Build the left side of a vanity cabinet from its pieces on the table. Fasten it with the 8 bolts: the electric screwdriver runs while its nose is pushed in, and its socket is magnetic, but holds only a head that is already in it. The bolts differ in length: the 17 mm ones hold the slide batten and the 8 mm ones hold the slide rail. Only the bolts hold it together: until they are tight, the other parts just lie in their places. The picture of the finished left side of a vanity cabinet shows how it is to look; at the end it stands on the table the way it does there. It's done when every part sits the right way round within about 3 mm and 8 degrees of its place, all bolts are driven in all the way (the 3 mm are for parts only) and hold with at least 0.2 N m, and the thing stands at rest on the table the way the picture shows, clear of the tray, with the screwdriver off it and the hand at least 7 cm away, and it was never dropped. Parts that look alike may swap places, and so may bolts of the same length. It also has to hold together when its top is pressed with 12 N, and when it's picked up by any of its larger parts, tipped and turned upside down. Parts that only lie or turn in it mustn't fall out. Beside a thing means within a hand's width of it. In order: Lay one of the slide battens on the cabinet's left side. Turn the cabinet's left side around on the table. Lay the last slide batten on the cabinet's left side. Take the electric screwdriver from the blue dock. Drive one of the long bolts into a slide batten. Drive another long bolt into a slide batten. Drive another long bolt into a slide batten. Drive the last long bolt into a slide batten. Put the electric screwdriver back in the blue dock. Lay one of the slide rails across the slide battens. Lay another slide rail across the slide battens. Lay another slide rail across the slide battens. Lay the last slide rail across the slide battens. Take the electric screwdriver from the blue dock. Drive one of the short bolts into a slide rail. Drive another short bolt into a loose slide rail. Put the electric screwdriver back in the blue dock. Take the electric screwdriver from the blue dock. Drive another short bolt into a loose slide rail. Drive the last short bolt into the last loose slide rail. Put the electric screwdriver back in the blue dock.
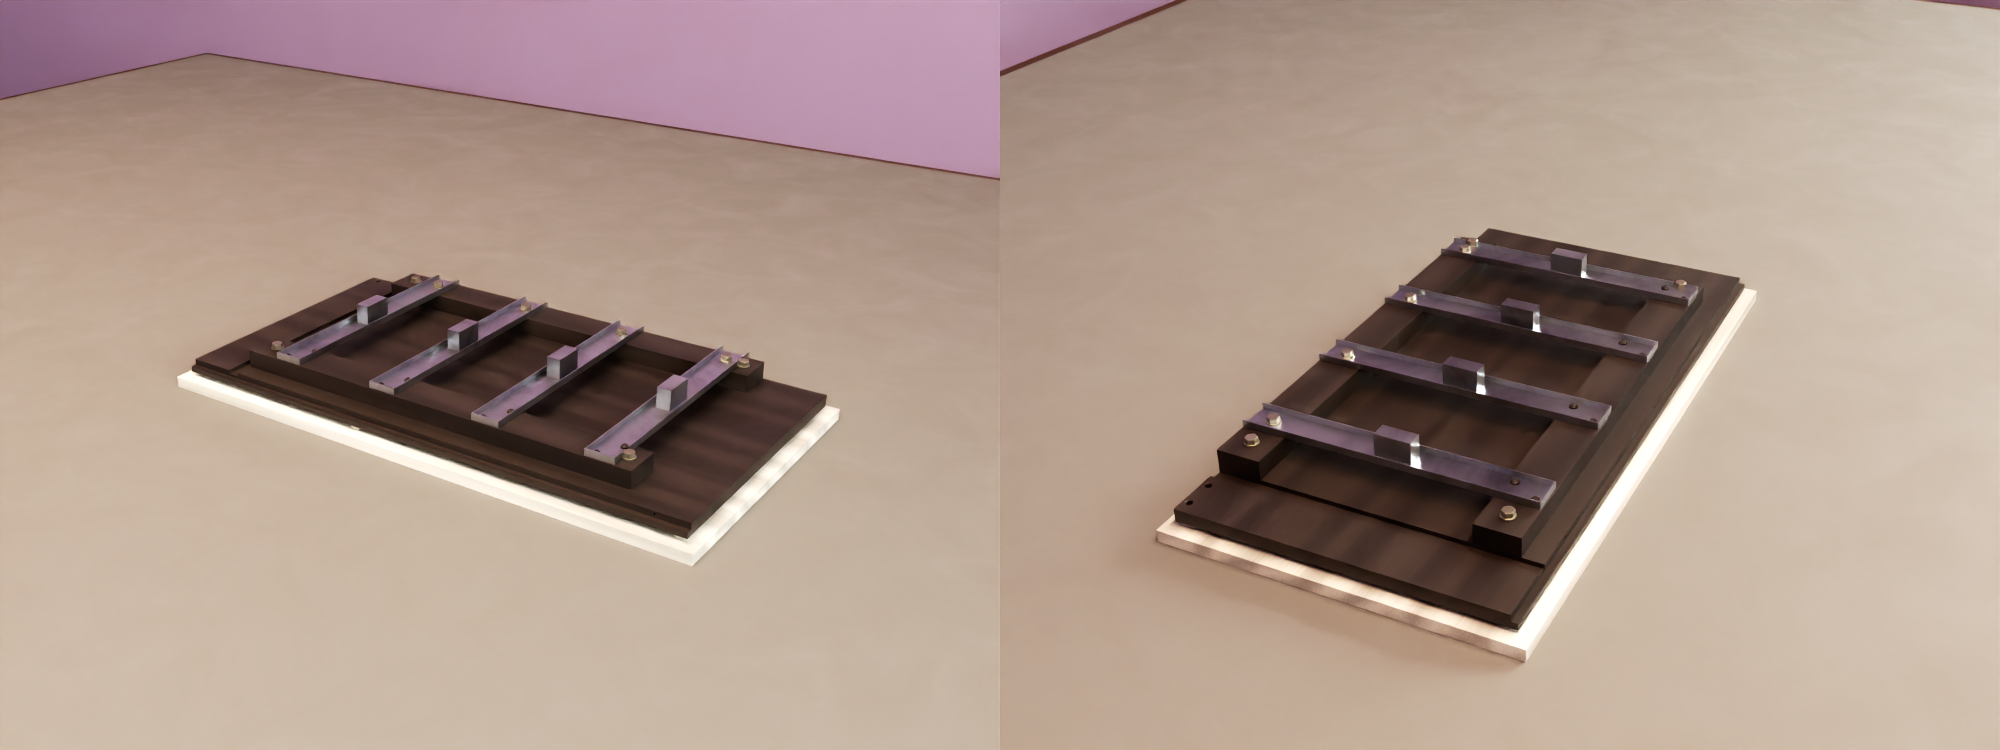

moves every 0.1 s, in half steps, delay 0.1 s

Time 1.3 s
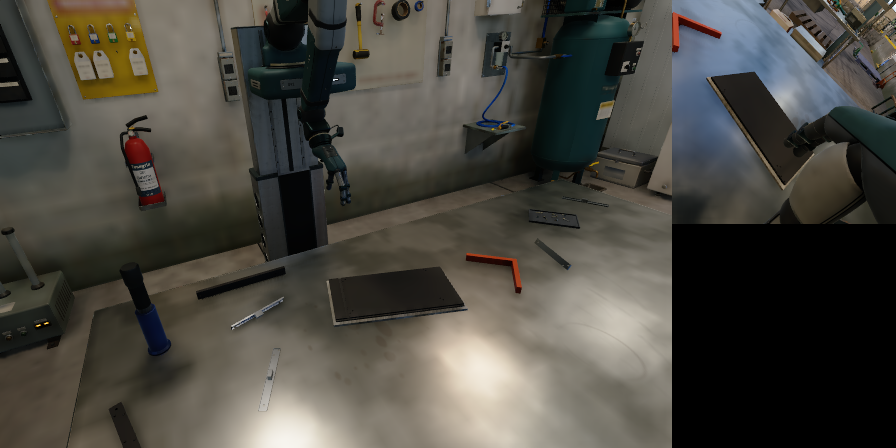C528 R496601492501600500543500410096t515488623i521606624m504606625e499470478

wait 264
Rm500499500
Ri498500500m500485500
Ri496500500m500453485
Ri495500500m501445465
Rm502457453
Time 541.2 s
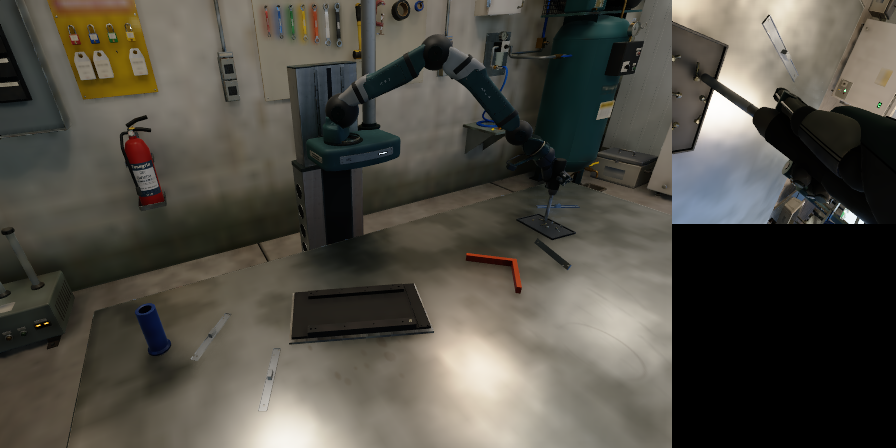C528 R677615513544550426566538565000t567596577i521535575m505534571e574515550

R481498491500502500500
R486498494
R490496495
R492498497501502501500
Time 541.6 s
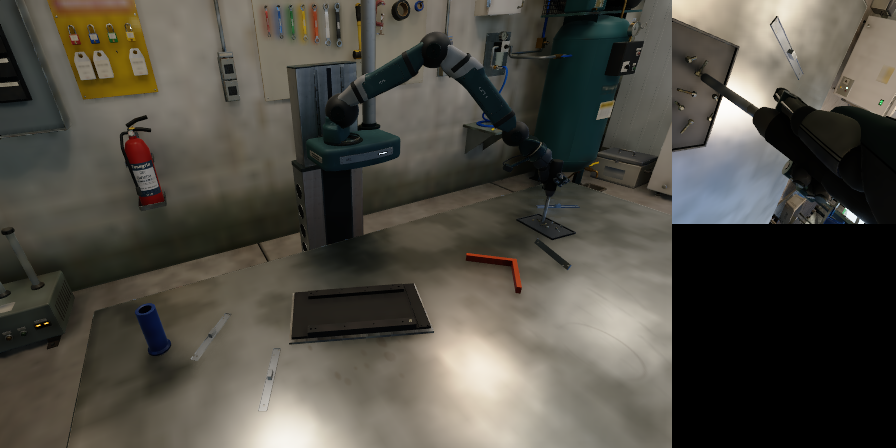C528 R674615511544549425566539564000t567596577i521535575m505534571e573514549

R494496500
R497492503
R498484504
R497478506
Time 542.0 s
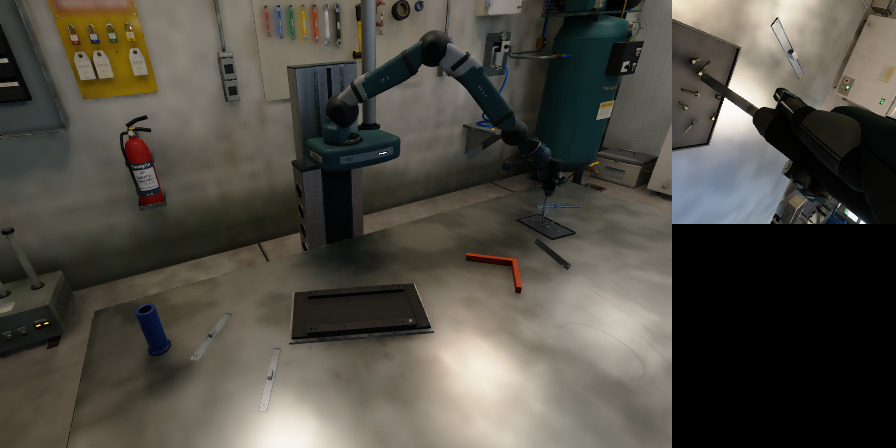C528 R673613511543550425567539564000t567596577i521535575m505534571e572512549

R487482512500498500500
R472492523
R468496527500498500500
R469498526501498501500
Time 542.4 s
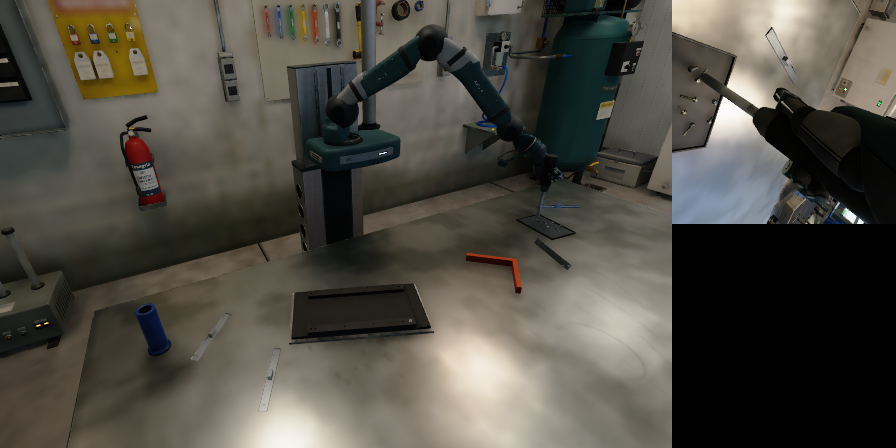C528 R669611515544550425566538565000t567596577i521535575m505534571e569508551

R482498516
R493500507
hold
hold
hold
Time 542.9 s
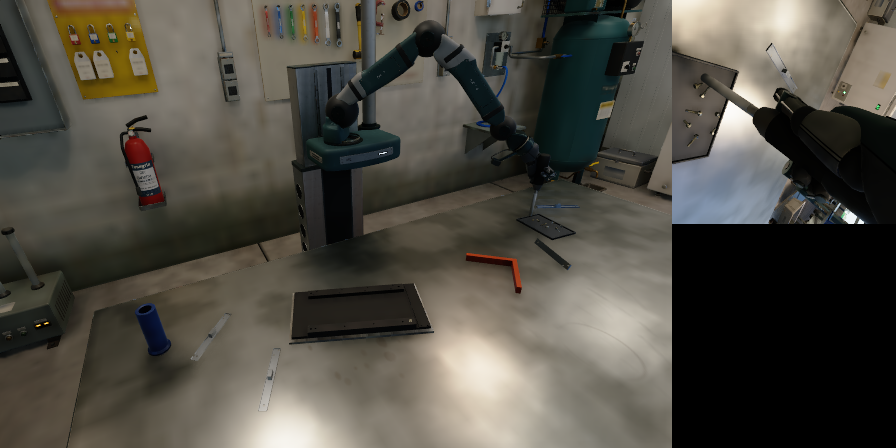C528 R666611517545550426565539565000t567596577i521535575m505534571e568506552

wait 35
R509498489
R519500477501504499500
R522504474501504499500
R518506478
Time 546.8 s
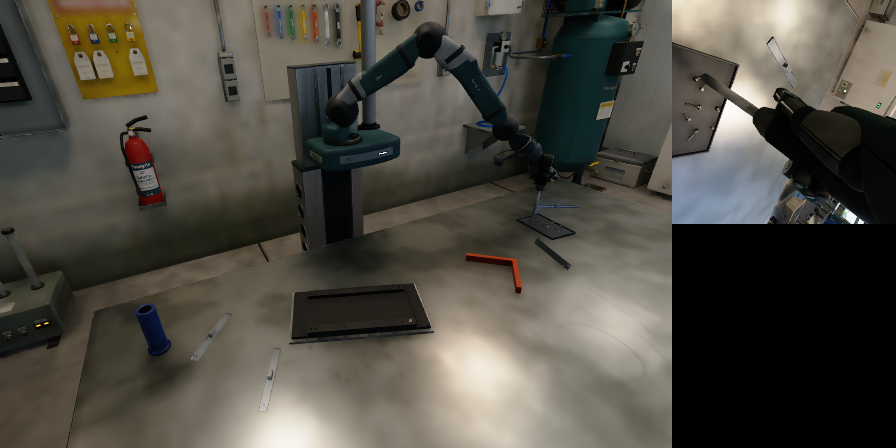C528 R669612514544550425567538564000t567596577i521535575m505534571e570509550

R509506489
R503510497
R501508501
R501504504
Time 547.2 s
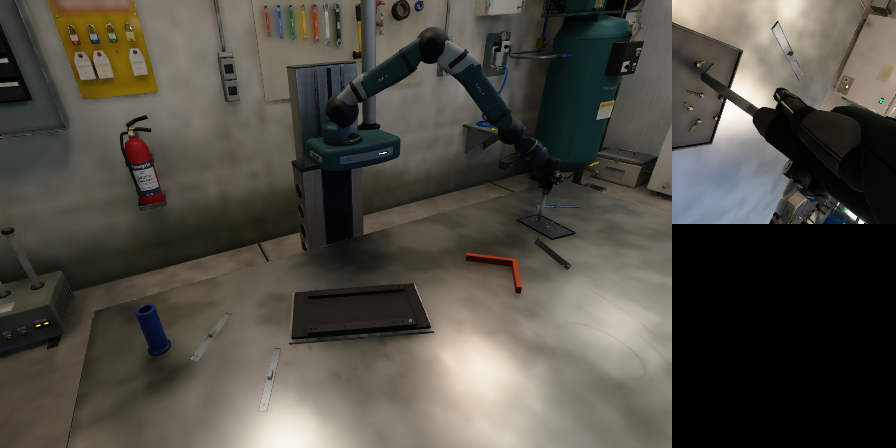C528 R671614511543550425567538563000t567596577i521535575m505534571e571511549

R502502511
R506502519
R512502524500496500500
R515500527500494500500
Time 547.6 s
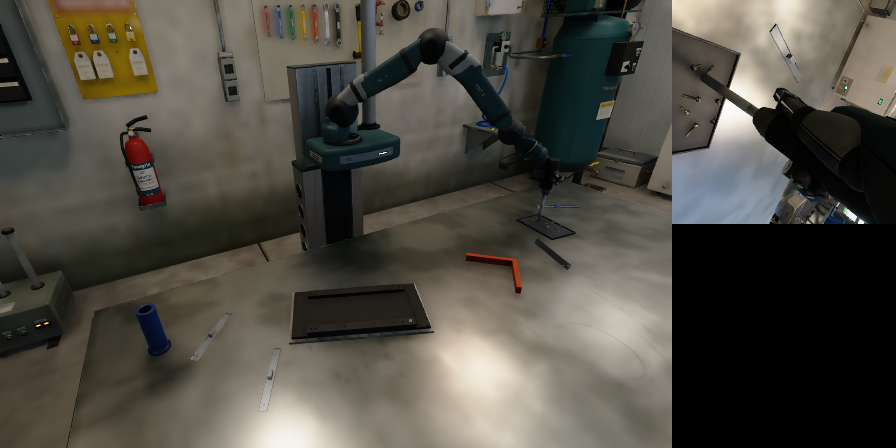C528 R672614514544550425566538564000t567596577i521535575m505534571e572512551

R513500529500494500500
R512500527
R505500520
R497500511500498500500
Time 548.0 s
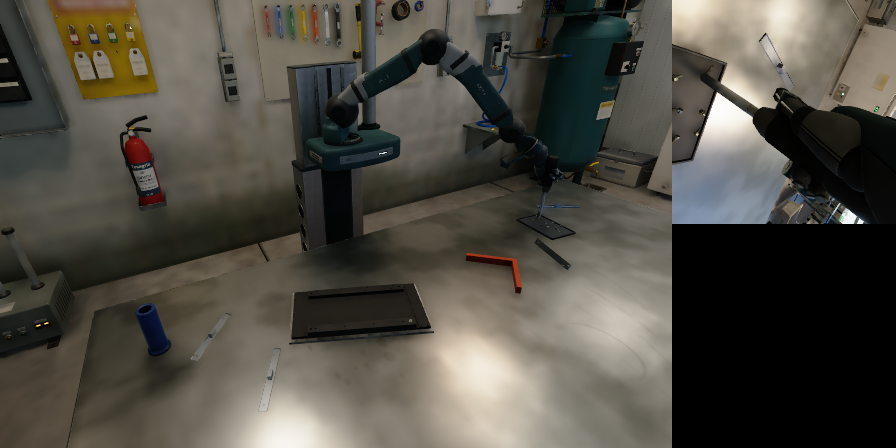C528 R675614519546550427564538567000t567596577i521535575m505534571e572512553

R491500505
R491500505
R490500507
R491502508
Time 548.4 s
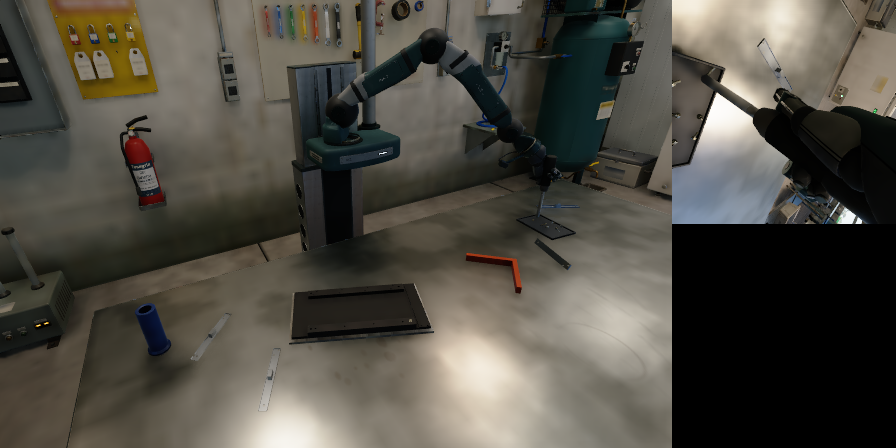C528 R673614520547549427564538567000t567596578i521535575m505534571e572511553

R493502510
R494502511
R494500514501498501500
R494500514
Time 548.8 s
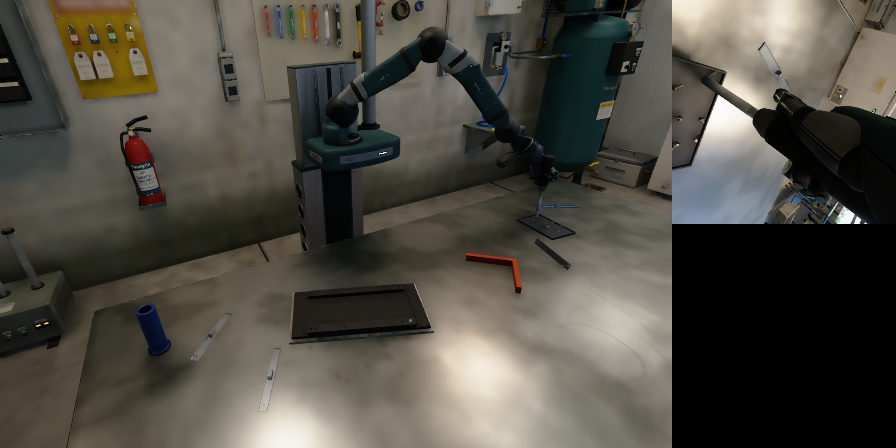C528 R672614521548549427564538567000t567595578i521535575m505534571e571510553

hold
R500498506
R500492506
R498484507
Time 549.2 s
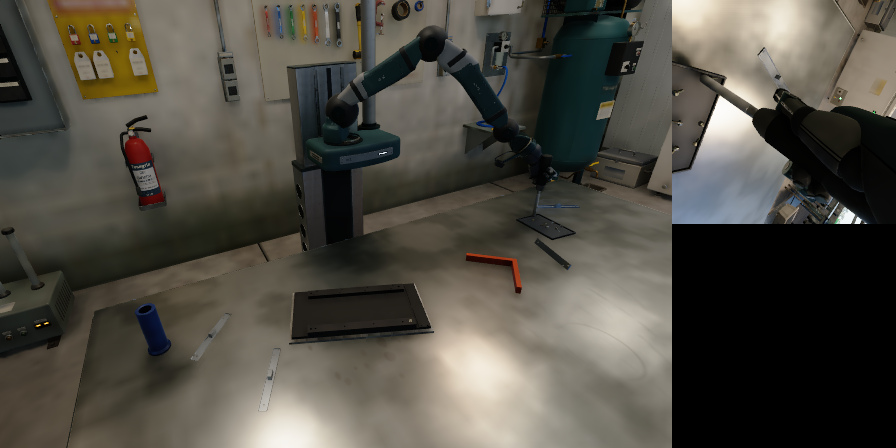C528 R671613522548549427563538568000t567596578i521535575m505534571e571510554

R491484514
R481490521503498500500
R476496525
R478498523500496500500
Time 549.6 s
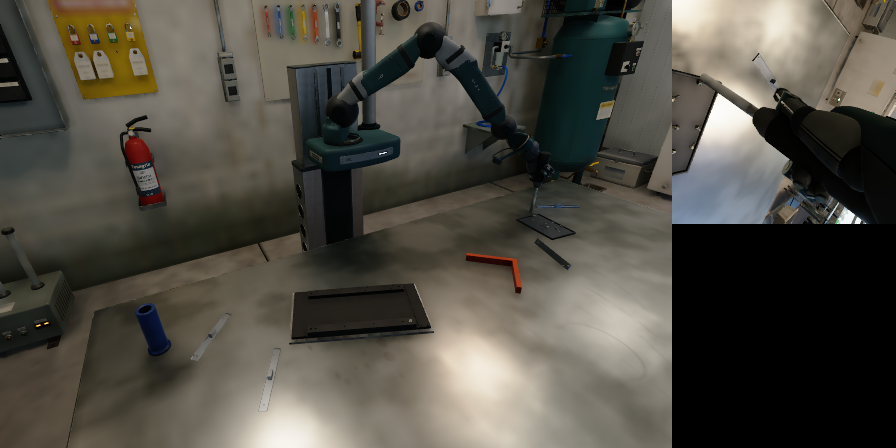C528 R668612526548550428562538568000t567596577i521535575m505534571e569506555

R487498515
hold
hold
hold
R499498501
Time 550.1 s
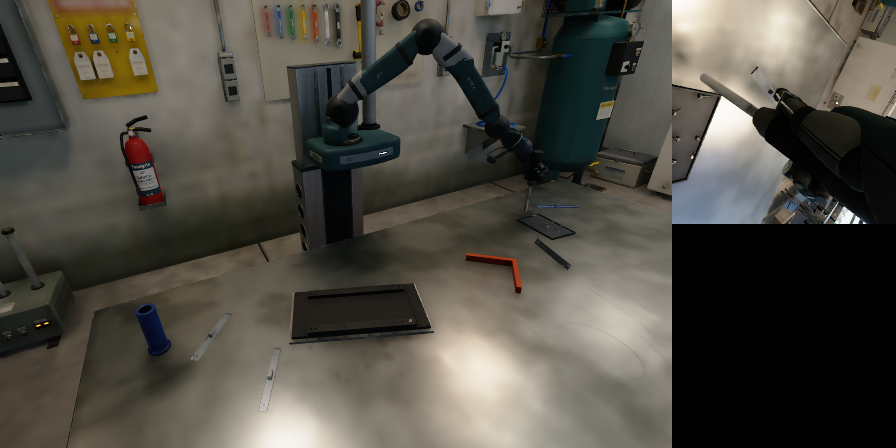C528 R667611527549549429562538569000t567596577i521535575m505534571e568505556

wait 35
R498498489508508500500
R494498470520520501500
R486502450530532500500
R480508437537542498500
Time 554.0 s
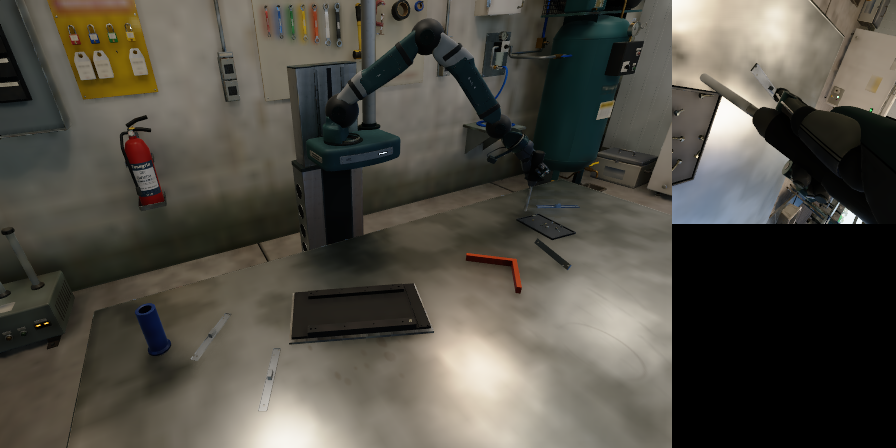C528 R665612521540558429571530564000t567596577i521535575m505534571e568505553

R473512433541548497500
R470514435542550499500
R465516442543552496500
R459518450541552494500
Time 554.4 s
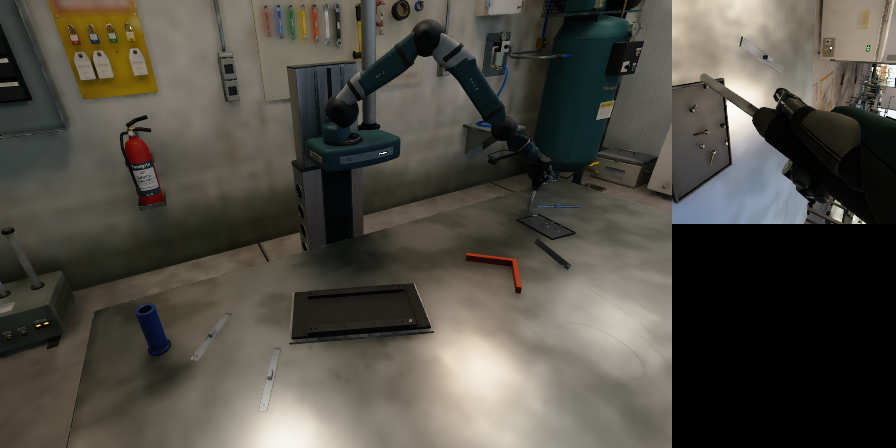C528 R658616509517577439590512541000t567596577i521535575m505534571e566506547

R453520459541552494500
R453522467541552494500
R451530477540552493500
R445538485540552493500
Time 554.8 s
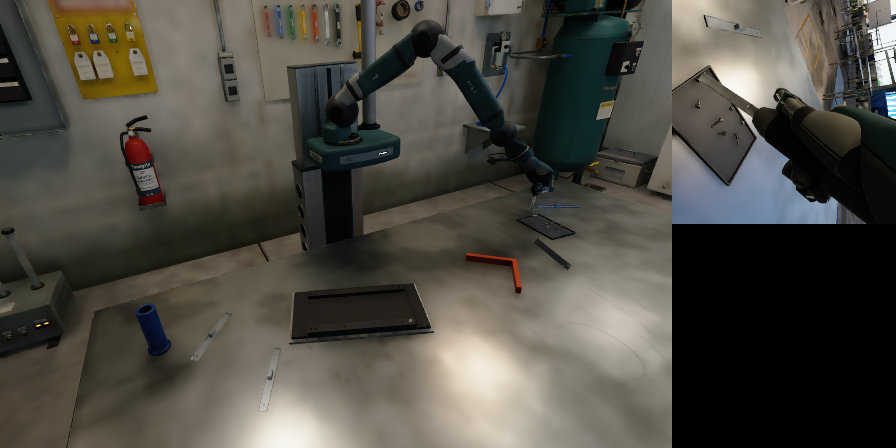C528 R648622502502592460600500506000t567596577i521535575m505534571e564506542

R443548498541552492500
R446554509541552492500
R448556521541552492500
R451554529541552492500
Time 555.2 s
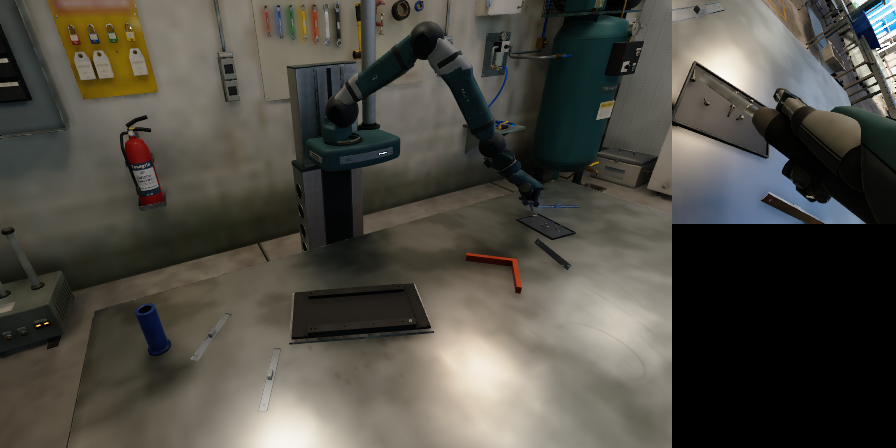C528 R636634505499599489595498468000t567596577i521535575m505534571e565508538

R453548535539550491500
R460544537537548493500
R471534533530538494500
R481520526521528497500
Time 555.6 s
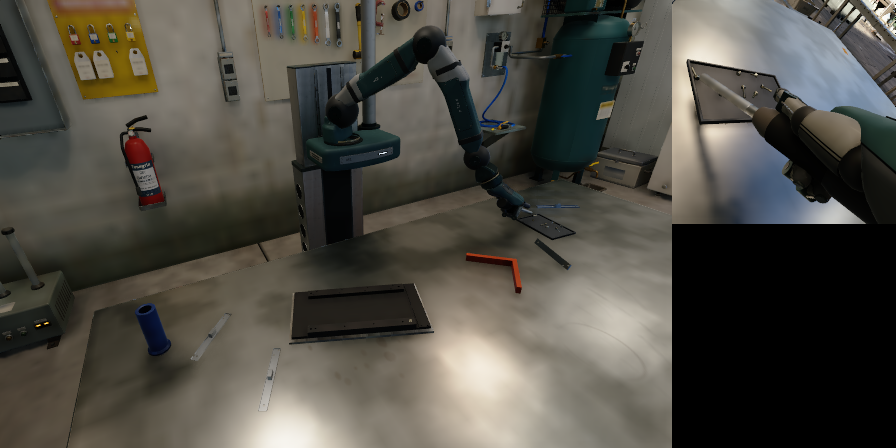C528 R629643512504599512580504441000t567596577i521535575m505534571e566511538

R490508515511516498500
R496502507
hold
hold
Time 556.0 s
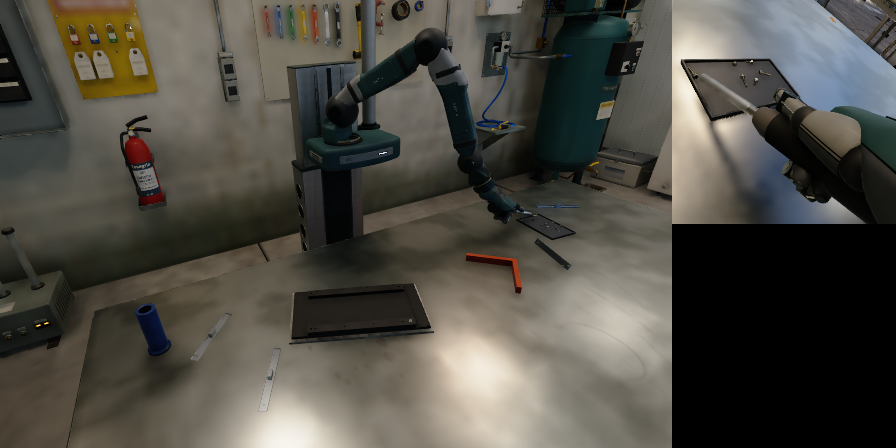C528 R627645515507598519574508434000t567596577i521535575m505534571e567511538

R500496500500500500500
hold
R500498500
hold
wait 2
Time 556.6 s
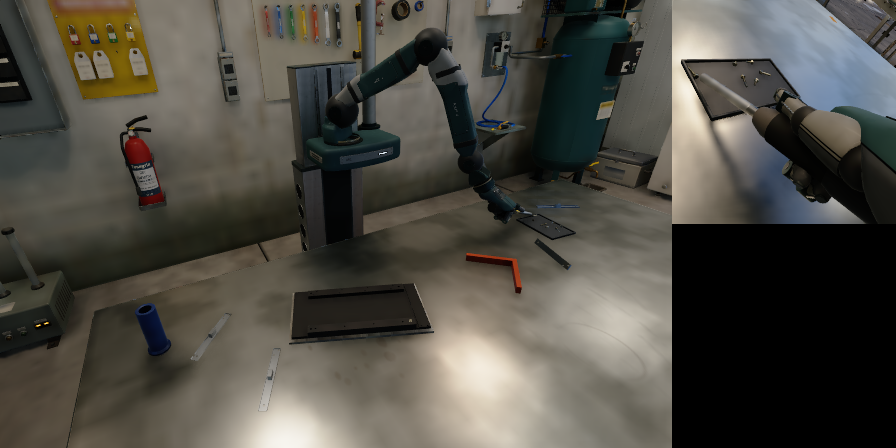C528 R627645515507598519574508434000t567596577i521535575m505534571e567511538

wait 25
R501500499
R503502497
R503506497
R501510501
R501510501
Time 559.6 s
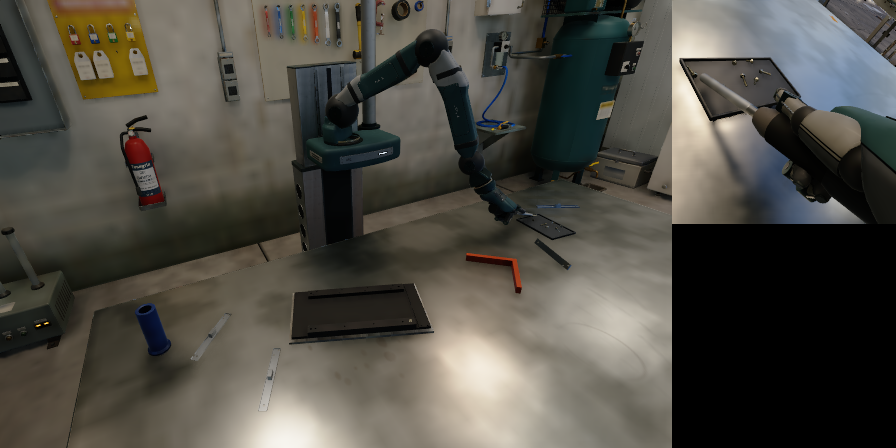C528 R628647515507598519574508434000t567596577i521535575m505534571e567513538

R501506501
R500502500
R501502501
R503504500
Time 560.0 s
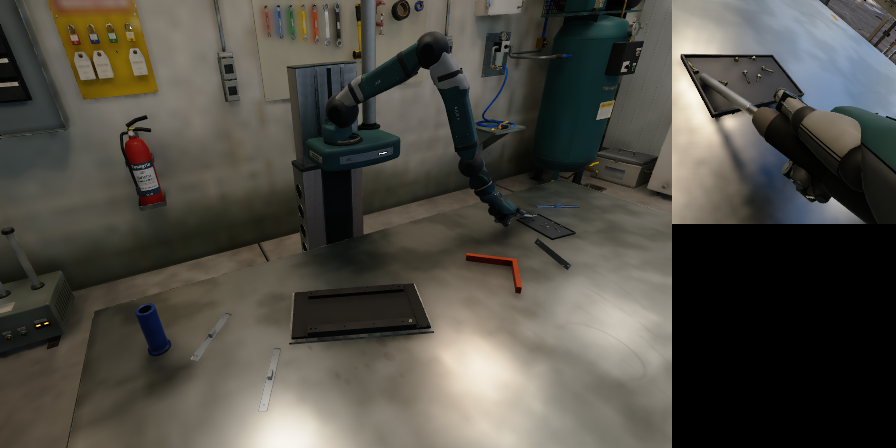C528 R628647515507598519574508434000t567596577i521535575m505534571e568514537

hold
hold
hold
hold
hold
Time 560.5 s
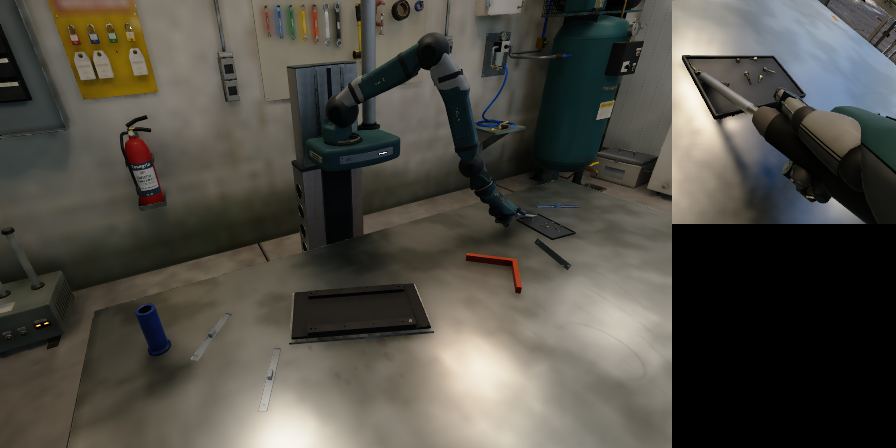C528 R629648516508598519574507433000t567596577i521535575m505534571e568514538

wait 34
R496498498
R494498500
R497500500
R503500500
R506500500500498500500
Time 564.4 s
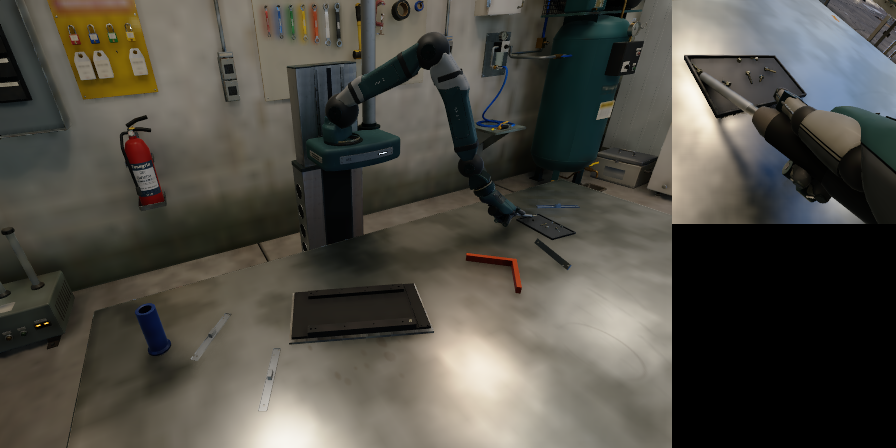C528 R628648516508598519574507434000t567596577i521535575m505534571e569514538

R506500500
R506500500
R504500502
R503500500500498503500
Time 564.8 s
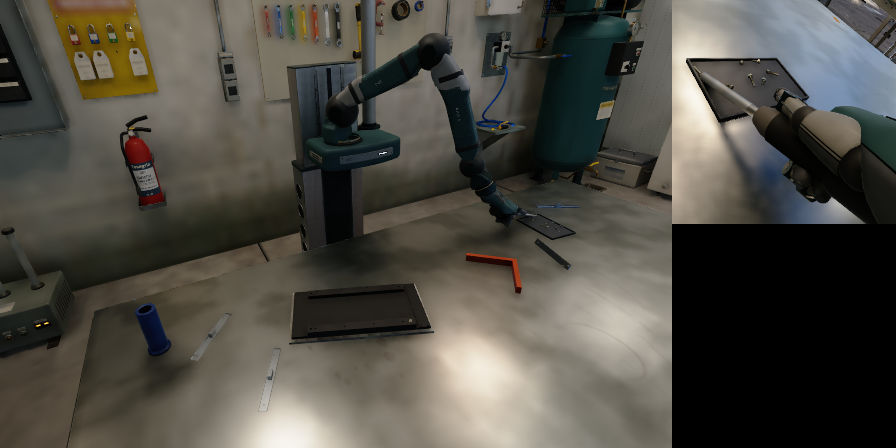C528 R630648517508598520575507434000t567596577i521535575m505534571e569515538

R504498499
R506498497499498501500
R507500499
R506500500499498501500
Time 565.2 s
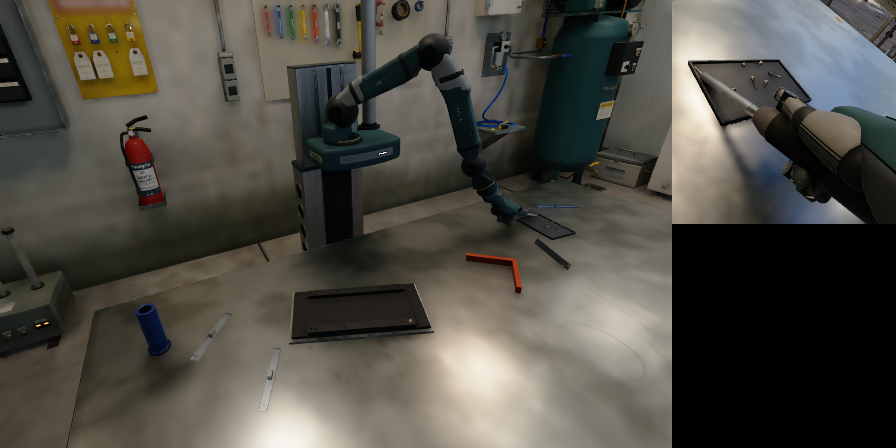C528 R631648517508598520575507434000t567596577i521535575m505534571e569515538

R503500500
R503500500499498501500
R506500500499496501500
R506500497494494500500
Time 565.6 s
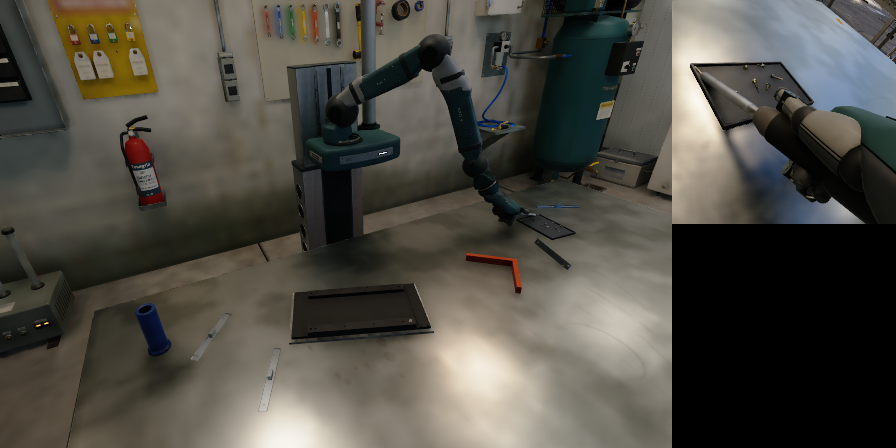C528 R633648517508598520576507435000t567596577i521535575m505534571e570516539

R504502493490490495500
R506504489483488491500
R508504488481486488500
R508504485478484488500
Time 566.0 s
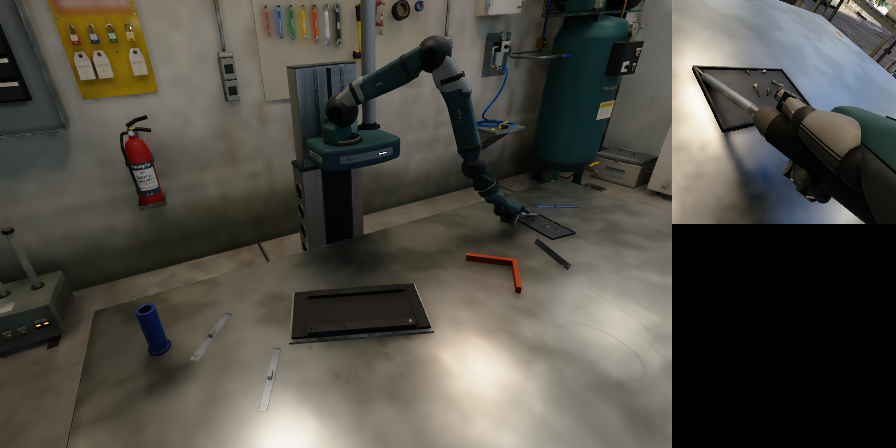C528 R634648516512598513579498439000t567596577i521535575m505534571e571517538

R508502485476484486500
R508500488476486486500
R506500489476486486500
R507500490476486486500
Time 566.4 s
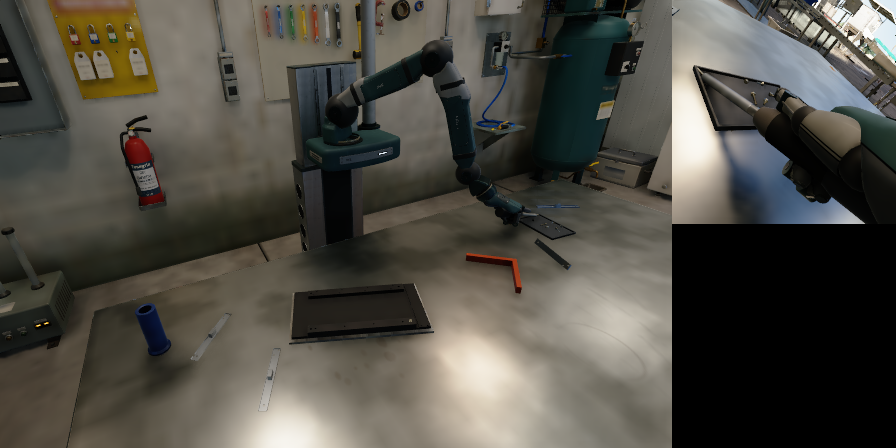C528 R636649512523597497584479450000t567596577i521535575m505534571e572520537

R507498490475488488500
R506496492475488488500i500501491
R507496493474488486500
R507496493474488486500
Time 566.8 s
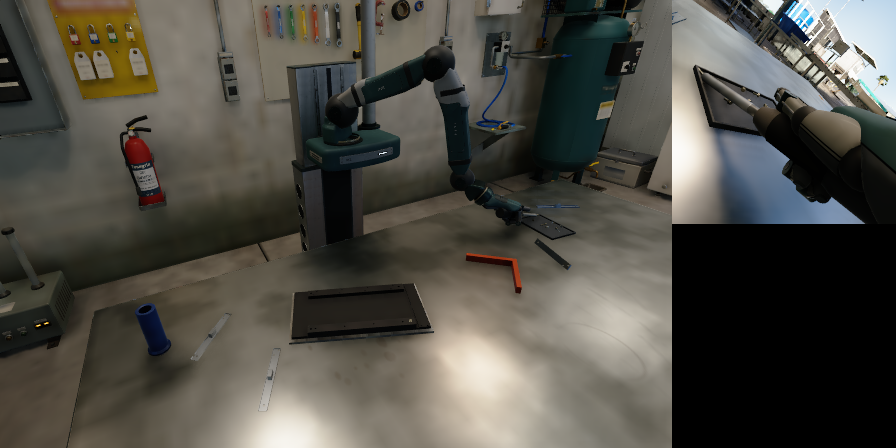C528 R638648510533593483585463462000t567596577i521535575m505534571e573524536

R506496495475490488500
R504494496475490488500
R504494496475492488500
R503496497482494492500
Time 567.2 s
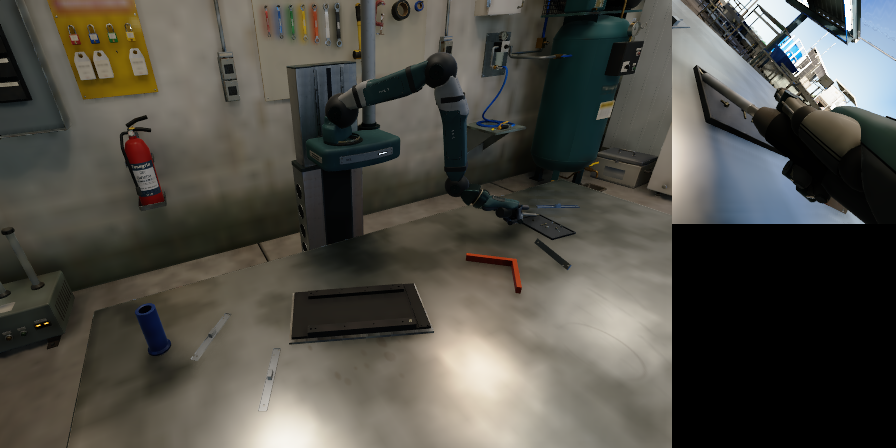C528 R639646508543585470582449474000t567596577i521534575m505534571e575529535

R503498500
R501502501504500504500
R499504501512504510500
R497504503517504512500
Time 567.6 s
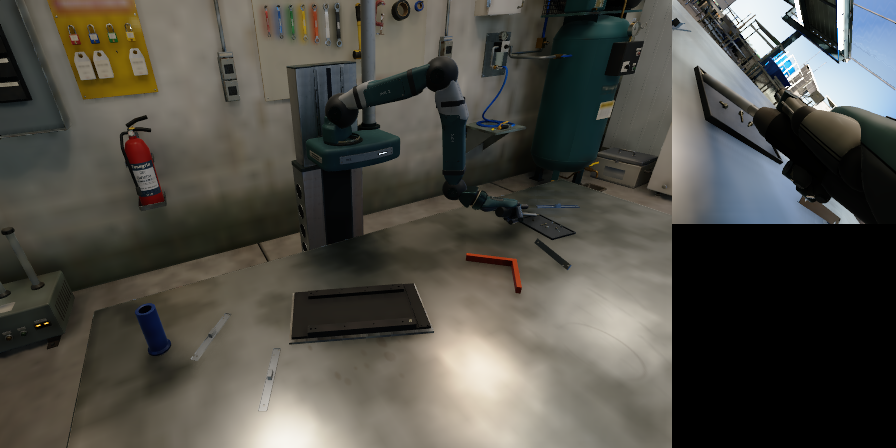C528 R639647508542586471583450473000t567596577i521534575m505534571e575529536

R494504503517506512500
R496506504517506512500
R496506504518506513500
R496504507518506513500
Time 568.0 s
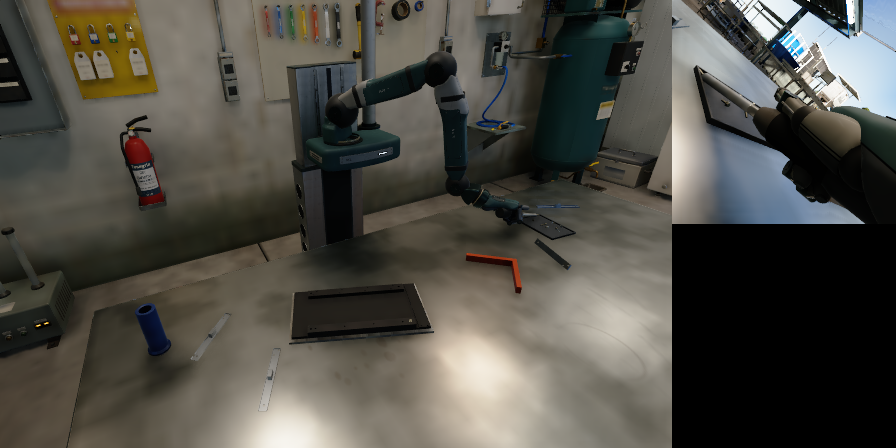C528 R638648510535592481584460463000t567596577i521534575m505534571e574525536

R496502507518506513500
R494502505515506513500
R494500505515506513500
R494500508517506512500
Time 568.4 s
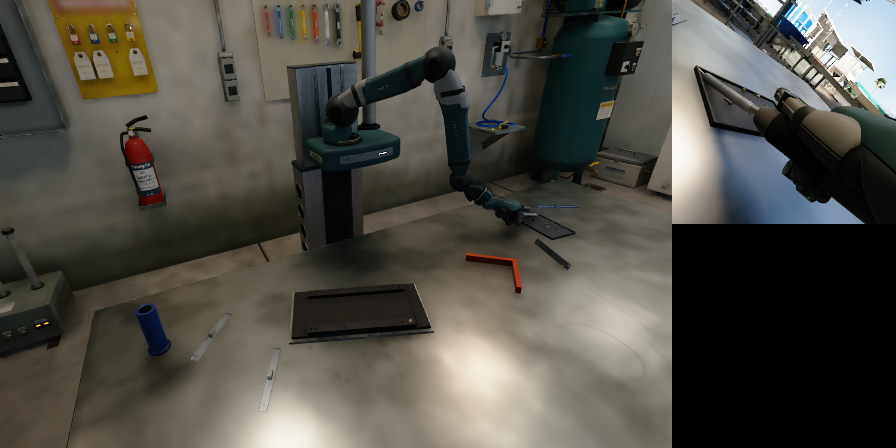C528 R637649511528595490585470456000t567596577i521535575m505534571e572522536

R495500510517508512500
R495500510518508513500
R495498510515508513500
R495496510515506513500
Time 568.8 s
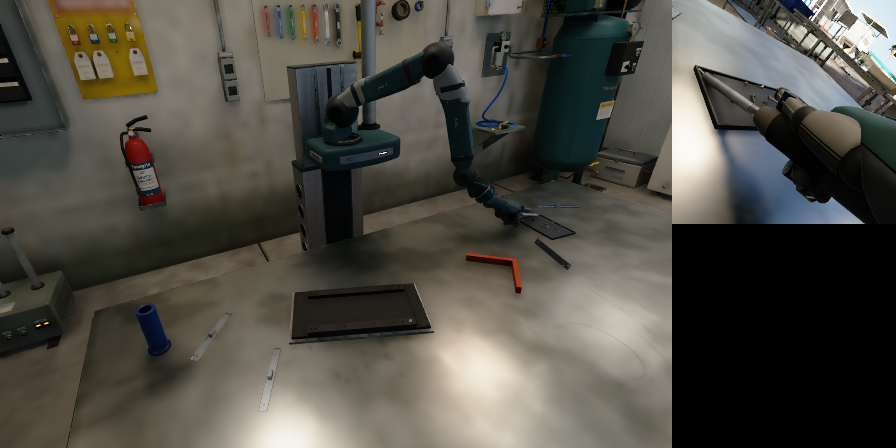C528 R635649513521598501583483447000t567596577i521534575m505534571e571519537

R494496508514506512500
R489496502508504509500
R486496497501502504500
R483496494499502501500
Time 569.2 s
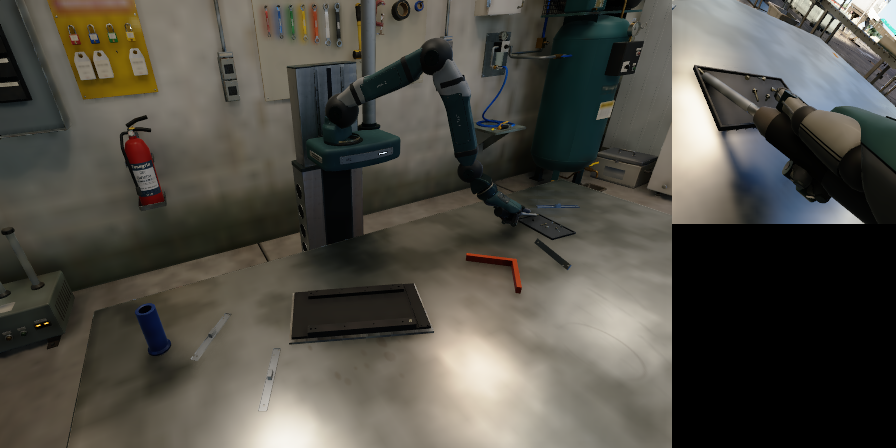C528 R633649514515599508581493442000t567596577i521534575m505534571e570517538

R482498492497500500500
R482500489490496495500
R482502489485494490500
R488500492488496492500
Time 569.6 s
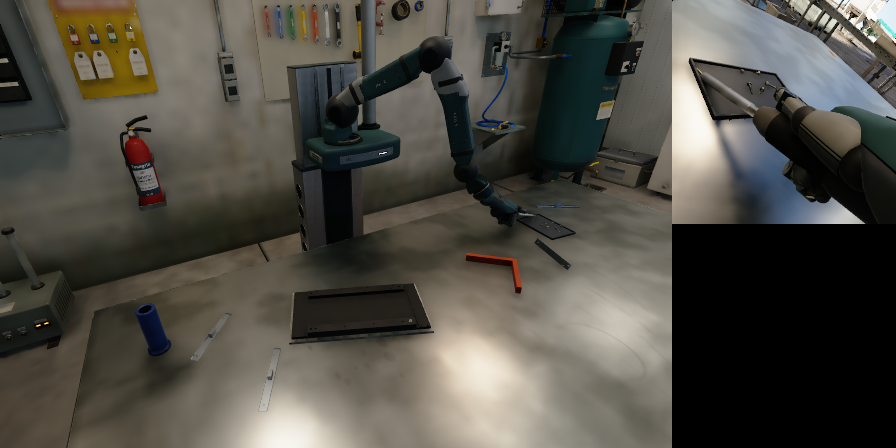C528 R630649512518598503582486444000t567596577i521534575m505534571e570517536

hold
hold
hold
hold
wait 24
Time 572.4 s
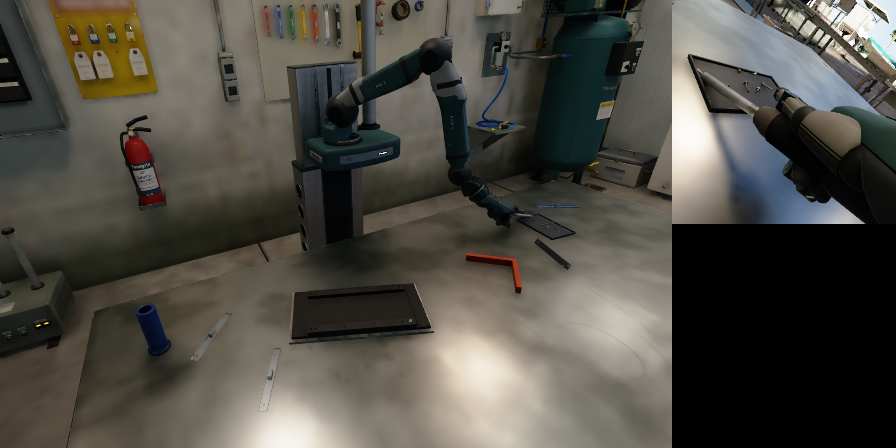C528 R629649512520598501582484445000t567596577i521534575m505534571e570518536

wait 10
R504486493493492504500
R512468481483482508500
R524446473471470513500
R534428469463462516500i500501491
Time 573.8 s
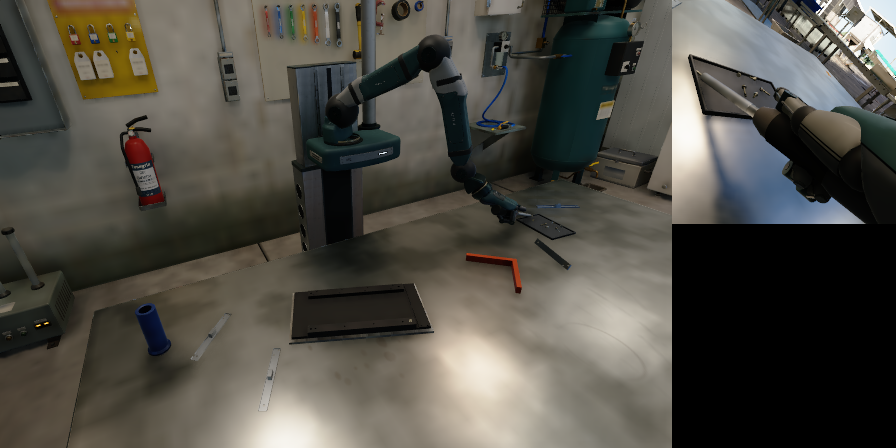C528 R632641507514598488590483460000t567596577i521534574m505534571e568514536

R542418472457456518500
R547416478457454518500
R549416485457454518500
R546416485457454515500
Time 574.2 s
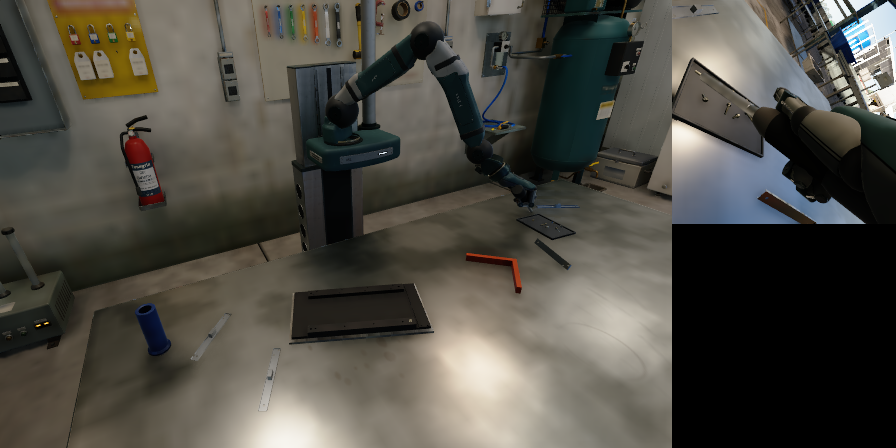C528 R640626502509593465599488493000t567596577i521534574m505534571e563505540

R525428466464468514500
R498450436476486509500
R472472417486500505500
R459484412490506504500
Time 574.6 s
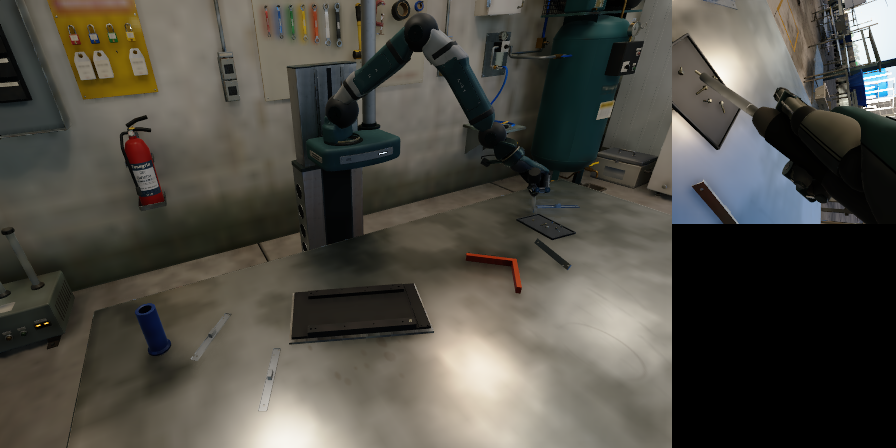C528 R640614487507585447600496508000t567596577i521534574m505534571e559502538

R451490415493510504500
R448490417493510504500
R445490417493510504500
R442490417494510505500
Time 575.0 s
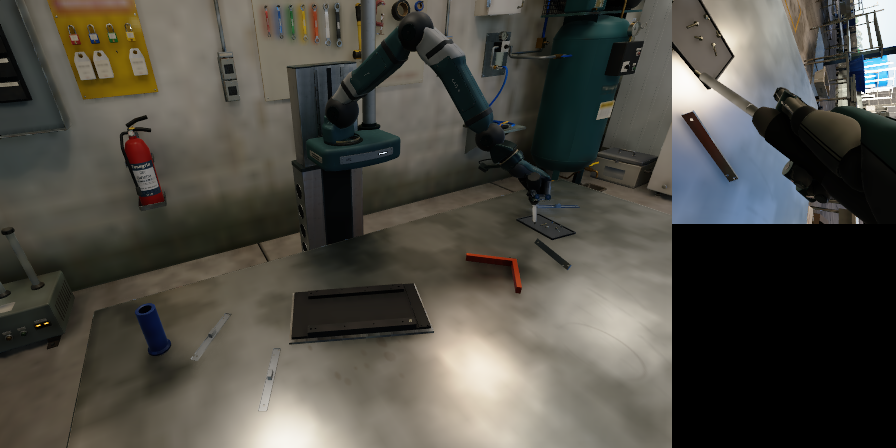C528 R631613472502582443600499502000t567596577i521534574m505534571e554501532

R439488417494510505500
R439488420493510504500
R438488421493510504500
R438486421494510505500
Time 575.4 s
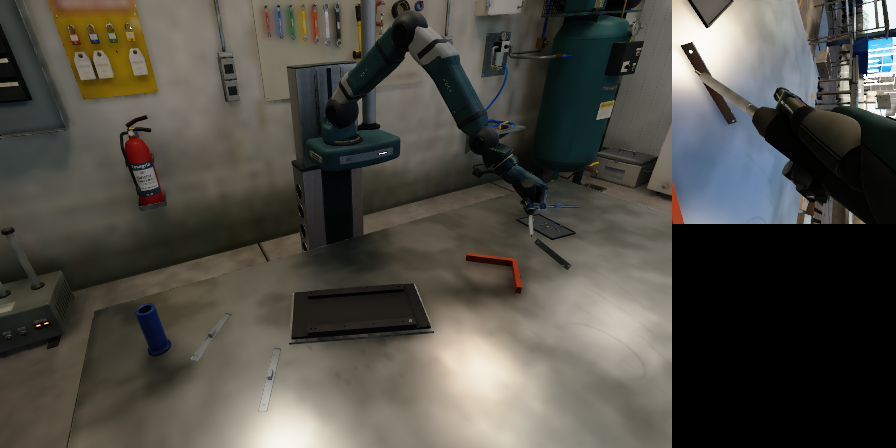C528 R618611455495579439600503495000t567596577i521534574m505534571e549501526

R432484424494510505500
R425484431494510505500
R422488434494510505500
R423490435496510507500
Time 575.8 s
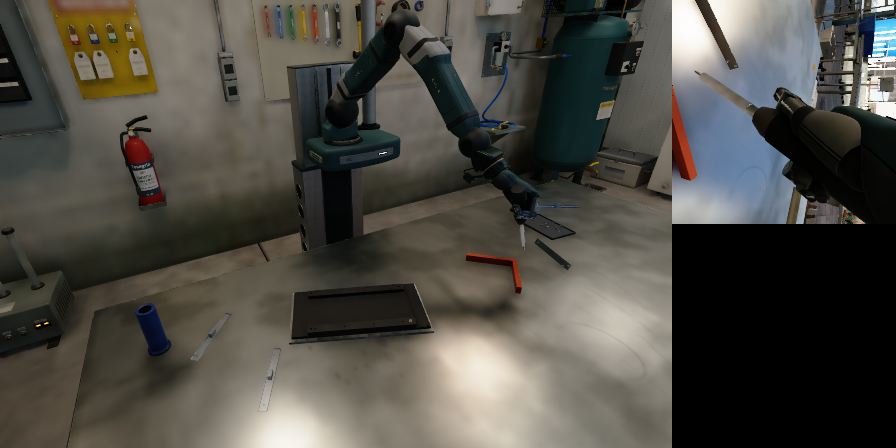C528 R601608439486575436599507486000t567596577i521534574m505534571e542500521

R420488435496510507500
R414484438494510508500
R411486443494510508500
R411490446496510507500
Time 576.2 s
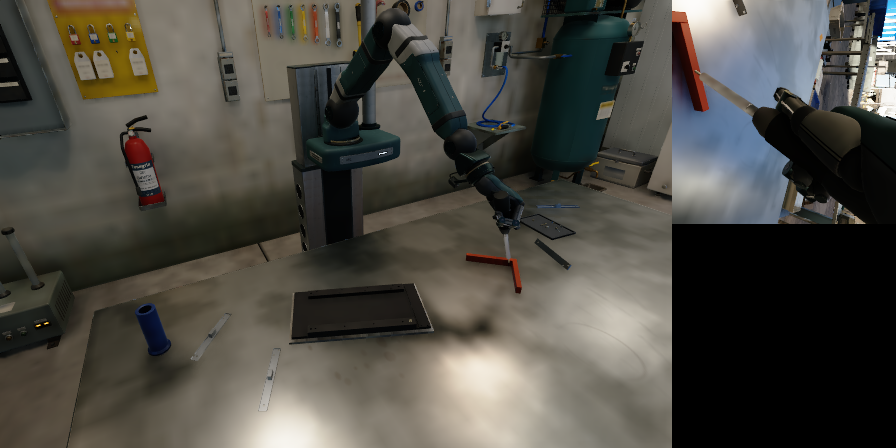C528 R585605427478572434597511480000t567596577i521534574m505534571e535499517

R410492447496510507500
R407492447496510507500
R404490450496510507500
R403488454497510508500
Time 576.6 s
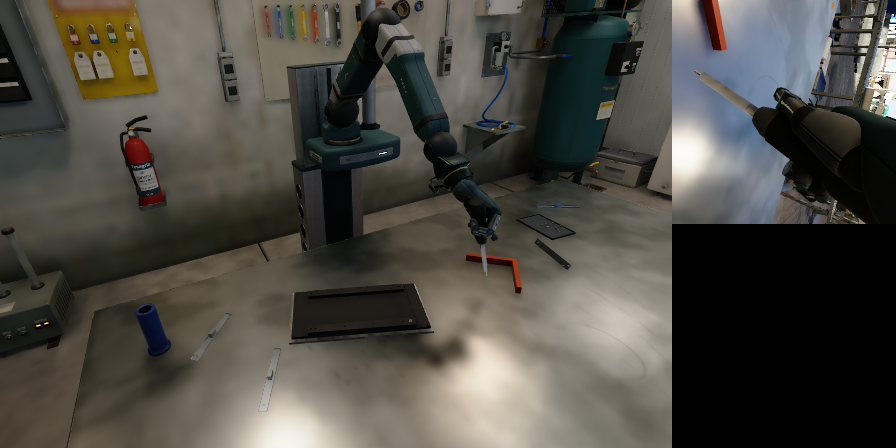C528 R566604417469568433595516472000t567596577i521534574m505534571e528499514

R402488460497510508500
R404490467497510508500
R405490471497510508500
R406488473497510508500
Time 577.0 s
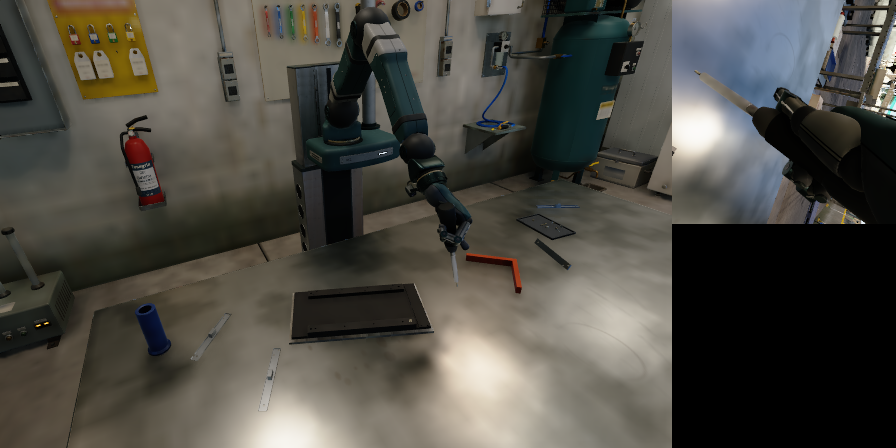C528 R546602409461564434591521465000t567596577i521534574m505534571e521498512

R405488474497510508500
R400490478497510508500
R400490484497510508500
R401488488500510508500
